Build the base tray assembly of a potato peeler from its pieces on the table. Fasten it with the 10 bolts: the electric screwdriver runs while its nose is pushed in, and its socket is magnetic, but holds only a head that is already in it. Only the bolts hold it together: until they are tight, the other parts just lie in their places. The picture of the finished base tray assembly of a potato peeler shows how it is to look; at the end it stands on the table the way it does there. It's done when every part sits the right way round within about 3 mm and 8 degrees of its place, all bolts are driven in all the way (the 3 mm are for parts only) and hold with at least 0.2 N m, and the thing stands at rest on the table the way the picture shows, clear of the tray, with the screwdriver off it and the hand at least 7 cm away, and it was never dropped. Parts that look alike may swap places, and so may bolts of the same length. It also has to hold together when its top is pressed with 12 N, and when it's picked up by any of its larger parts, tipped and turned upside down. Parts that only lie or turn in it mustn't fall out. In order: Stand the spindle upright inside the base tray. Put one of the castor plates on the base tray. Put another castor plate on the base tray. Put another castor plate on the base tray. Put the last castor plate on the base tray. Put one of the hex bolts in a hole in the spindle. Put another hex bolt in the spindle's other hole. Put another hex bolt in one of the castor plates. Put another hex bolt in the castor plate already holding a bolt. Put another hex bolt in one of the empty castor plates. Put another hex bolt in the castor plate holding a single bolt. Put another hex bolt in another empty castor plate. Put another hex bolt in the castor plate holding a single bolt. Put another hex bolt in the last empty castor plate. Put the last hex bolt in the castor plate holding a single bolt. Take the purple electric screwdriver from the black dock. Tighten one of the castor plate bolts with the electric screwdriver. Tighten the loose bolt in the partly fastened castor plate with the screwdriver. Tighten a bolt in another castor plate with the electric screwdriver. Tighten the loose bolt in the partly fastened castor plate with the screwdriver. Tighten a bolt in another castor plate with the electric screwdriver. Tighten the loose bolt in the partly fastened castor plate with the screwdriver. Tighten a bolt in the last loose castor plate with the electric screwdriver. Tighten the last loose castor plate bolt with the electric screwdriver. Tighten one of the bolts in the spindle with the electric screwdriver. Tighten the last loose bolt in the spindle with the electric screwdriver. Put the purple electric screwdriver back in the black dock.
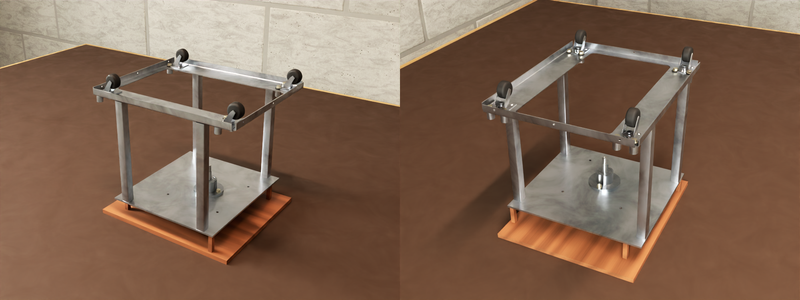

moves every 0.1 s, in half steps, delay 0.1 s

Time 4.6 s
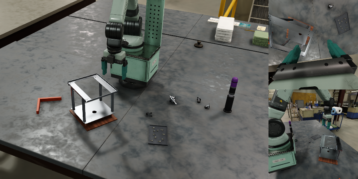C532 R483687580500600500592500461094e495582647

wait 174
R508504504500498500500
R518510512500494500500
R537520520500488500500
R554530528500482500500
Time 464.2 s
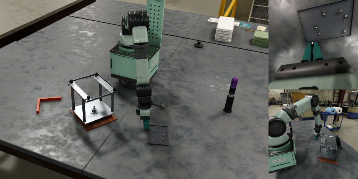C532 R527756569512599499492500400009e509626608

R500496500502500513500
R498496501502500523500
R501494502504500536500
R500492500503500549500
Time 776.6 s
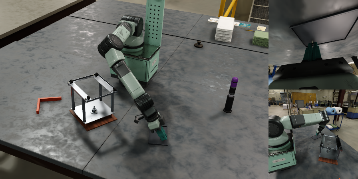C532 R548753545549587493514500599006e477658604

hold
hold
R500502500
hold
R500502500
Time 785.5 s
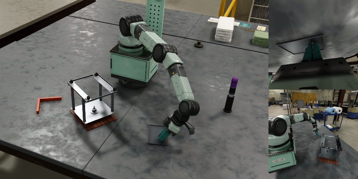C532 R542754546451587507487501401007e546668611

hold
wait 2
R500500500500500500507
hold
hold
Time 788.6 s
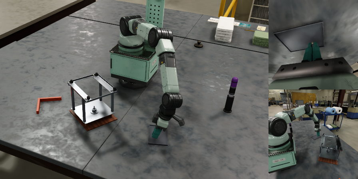C532 R535752548473596504489501401006e538646609

R458508510496496454500
R469508508496498464500
R479506505498498477500
R492506503499500488500
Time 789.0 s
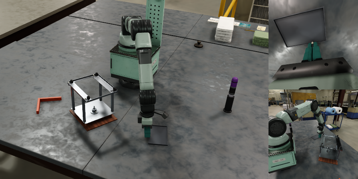C532 R526754550509600500492501400006e514635605

R498504501499500496500
R498502501
hold
hold
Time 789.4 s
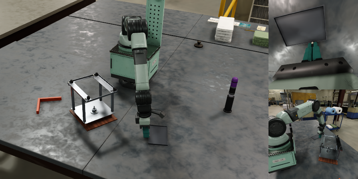C532 R526754550512599500492501400006e509635604

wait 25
R500502500
R497504500
R497504500
R500504500
hold
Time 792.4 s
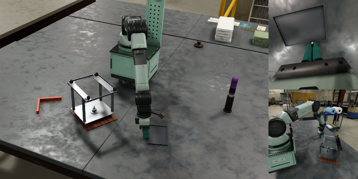C532 R525755550512599500492501400006e509636604

R500502500
hold
R500502500
hold
hold
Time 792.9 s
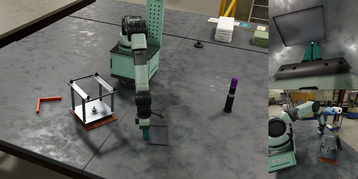C532 R525756550512599500492501400006e509636604

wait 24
R500500500498500501514
R500500500498500501504
hold
hold
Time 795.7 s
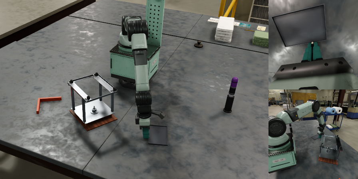C532 R525756550512599499492500400008e509636604

R500500500500500500497
hold
hold
R500500500500500500497
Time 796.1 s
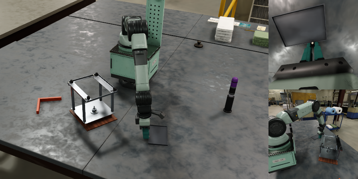C532 R525756550512599499492500400013e509636604

hold
hold
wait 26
R500500500501500502500
R500498500501500509500
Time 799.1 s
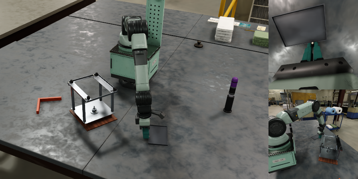C532 R525756550512599499492500400010e509636604

R500496500501498519500
R500494500502500530500
R500492500503500542500
R500490500506500553500
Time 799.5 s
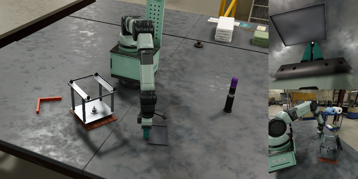C532 R525755550503600500493500400010e518636605

R499490498505500558500
R500490500503500559500
R503490500502500558500
R502492499502500548500
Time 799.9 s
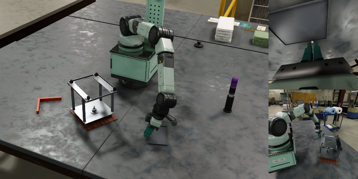C532 R525753550461592504493501400010e541646610

R502496499502500533500
R500498500502500520500
R501500502501500512500
hold
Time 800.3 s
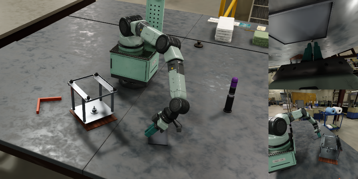C532 R526752550440579505492500400010e549658613

hold
hold
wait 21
R500502500499498498500
R500504500
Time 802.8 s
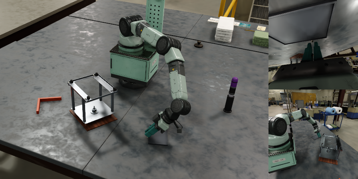C532 R526752550437577505492500400010e550660613

R502504499
R500504500
hold
R500502500
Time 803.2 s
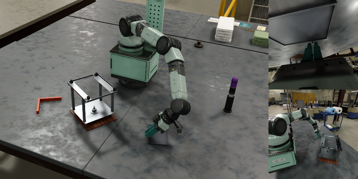C532 R526752550437578504493500400010e550660613

R500502500
R500504500
hold
hold
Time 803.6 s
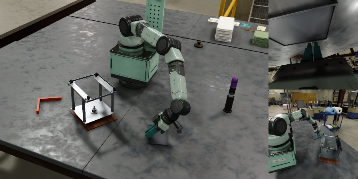C532 R526753550437578504493500400010e550660613

R500500500500500500497
hold
hold
hold
hold
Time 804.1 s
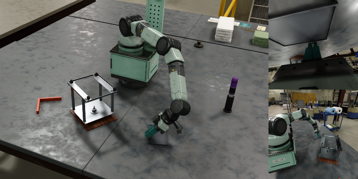C532 R526753550437578504493500400006e550660613

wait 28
R500494500
R498486501499500496500
R493472505498500487500
R485460510500500476500
R474450519499502461500e445372495
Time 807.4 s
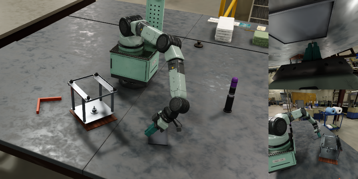C532 R525750551441580504493499400006e550654613

R465440527496504449500
R462434532494510443500
R458430535494514443500
R454426538493522453500
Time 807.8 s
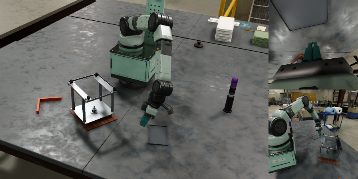C532 R519738556471596502490499401006e533626613

R450424541494530465500
R450426541496538478500
R446424541499542488500
R446422541501544494500
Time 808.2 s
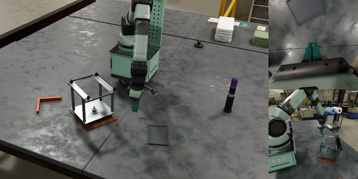C532 R508723564498600500469499405006e512605621

R444420542500546497500
R446422541502546499500
R444424542503544500500
R441430545501542502500
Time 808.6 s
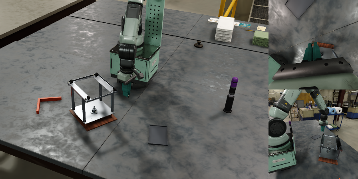C532 R497706573500600500440500420006e507592633

R441434547501536502500
R442446546500526500500
R444462542500518500500
R451492538500512500500
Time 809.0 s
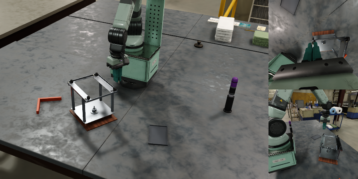C532 R485692583500600500422500438006e504584644

R470524527
R483552514
R493566505
R497562500501500502500
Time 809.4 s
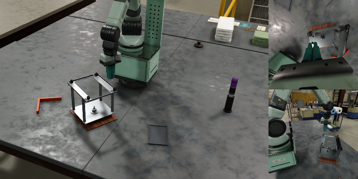C532 R478694589500600499419500442006e501583645

R500546500
R502532499
R500518500
hold
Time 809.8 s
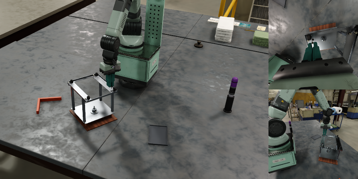C532 R477706589500600500419500442006e501587639

hold
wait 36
R500502500
R500504497497500502500
R500506497495500506500
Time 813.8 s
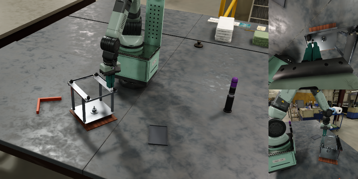C532 R477707589500600500419500442006e501588638

R499506498
R500506500
hold
hold
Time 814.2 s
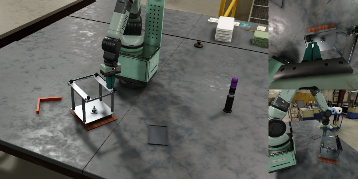C532 R477709588497600498419496442006e502588638

R500502500
hold
hold
R500502500
hold
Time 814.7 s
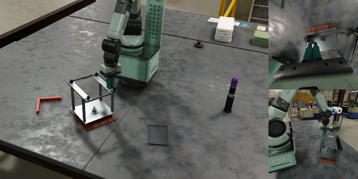C532 R477709588497600498419496442006e502588638

R500502500
R500502500
hold
R500502500
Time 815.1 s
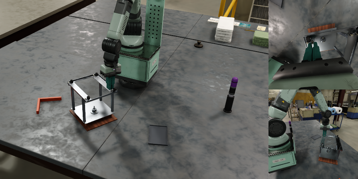C532 R477709588497600498419496442006e502588637

R500504500
hold
hold
hold
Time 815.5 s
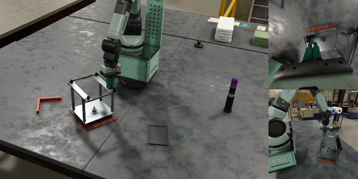C532 R477710588497600498419496442006e501588637

hold
hold
hold
hold
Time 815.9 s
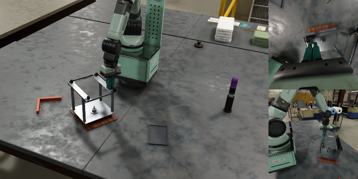C532 R477710588497600498419496442006e502588637

hold
hold
hold
hold
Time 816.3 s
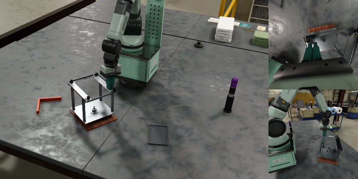C532 R477710588497600498419496442006e502588637

hold
hold
hold
hold
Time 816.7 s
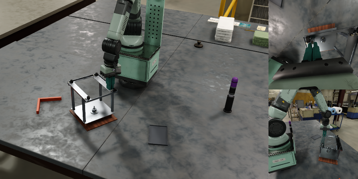C532 R477710588497600498419496442006e502588637

hold
hold
hold
hold
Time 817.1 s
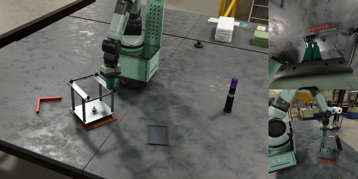C532 R477710588497600498419496442006e502588637

hold
hold
hold
hold
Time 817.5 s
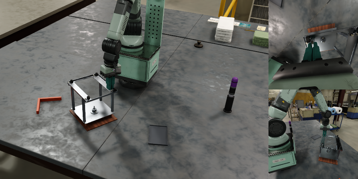C532 R477710588497600498419496442006e502588637

hold
hold
hold
hold
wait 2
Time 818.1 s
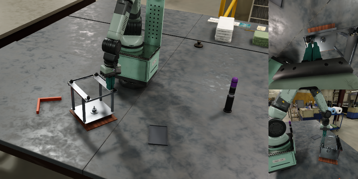C532 R477710588497600498419496442006e502588637

hold
hold
R500500500500500500504
hold
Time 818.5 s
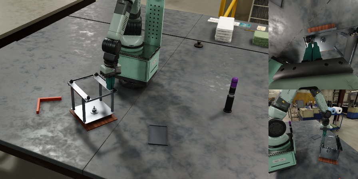C532 R477710588497600498419496442006e502588637

hold
hold
hold
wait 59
R500496500
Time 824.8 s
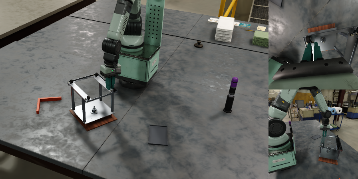C532 R477710588497600498419496442010e502588637

R500488500
R504478499502496499500
R510468500502492499500
R525462504506480498500
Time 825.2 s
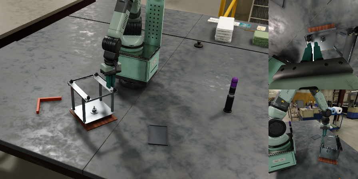C532 R477707588497600498419496441010e502587639

R547462508510466497500
R571470510517448496500
R587480514520434493500e513496508
R595488516521428492540
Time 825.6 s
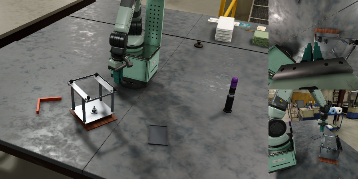C532 R489699590499600506441504420010e505584643

R600494517521424492540
R602496515521424492540
R602496515520424490530
R602496515519424489500
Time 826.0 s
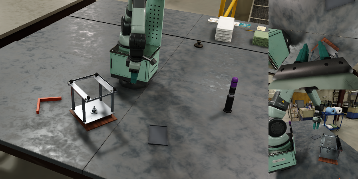C532 R511698593497598521493521402043e509585642

R599498515519426489500
R602498515518426487500
R597498515516428488500
R599496515513428488500
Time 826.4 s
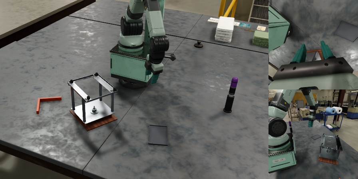C532 R532697597491595531547531417052e516589638

R599496515513428488500
R602496515514426485500
R599496515514426485500
R599496515511428485500
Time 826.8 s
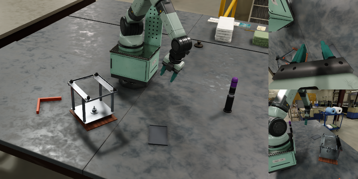C532 R553696599482593533584531456052e524593635

R603496517511426485500
R602496515510426483500
R602498515509426481500
R602498515508430480500
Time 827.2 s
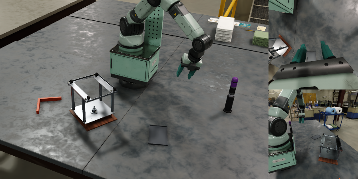C532 R574695603476593528597522509052e533599633

R600498517506434481500
R605498516503442483500
R602500515498456487500
R602500515493470487500
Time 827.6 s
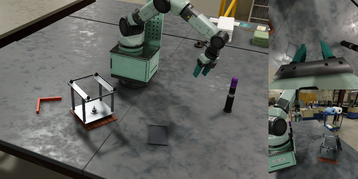C532 R596695606477595521585509552052e543606632

R601498514491484487500
R601496514489494488500
R602498515488498487500
R600500517487500485500
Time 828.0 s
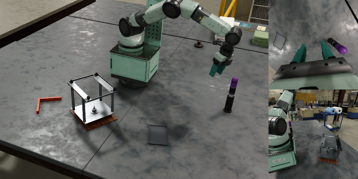C532 R618694609483598512579506561052e555613635

R602504515487500485500
R599506515488500484500
R585510513490502485500
R569510510491502487500
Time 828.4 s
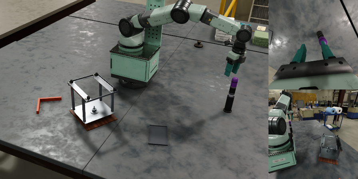C532 R638695612494600504580503561052e566621640

R549508507496500491500
R528504502498500494500
hold
R503502500
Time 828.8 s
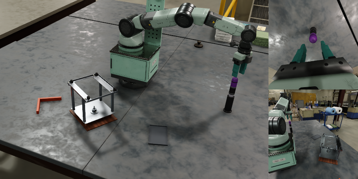C532 R647697613499600500580500560052e572628643

hold
R500500500
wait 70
R498504501
R496510505
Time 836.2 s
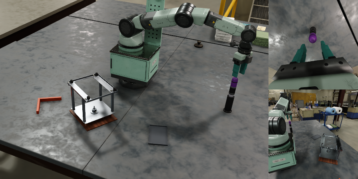C532 R647697613500600500580500560052e572628643

R493522507
R493536510
R493548507e496510488
R496558505
